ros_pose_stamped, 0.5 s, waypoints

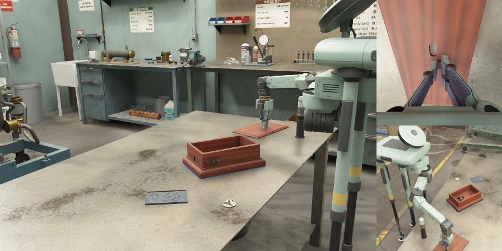R 657 -491 792, 0 0 -100, -97 23 0, 8. Base. Camera -125 1384 1359, 55 -79 -27, -82 -57 -3
pose: {position: {x: 0.6567, y: -0.4908, z: 0.7922}, orientation: {x: -0.621, y: 0.784, z: 0.001, w: 0.000}}
gripper: {position: 0.0075}
base: {forward: 0.0000, left: 0.0000, turn_left: 0.000}

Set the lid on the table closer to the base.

pose: {position: {x: 0.6355, y: -0.2988, z: 0.8090}, orientation: {x: -0.458, y: 0.889, z: 0.002, w: 0.000}}
gripper: {position: 0.0000}
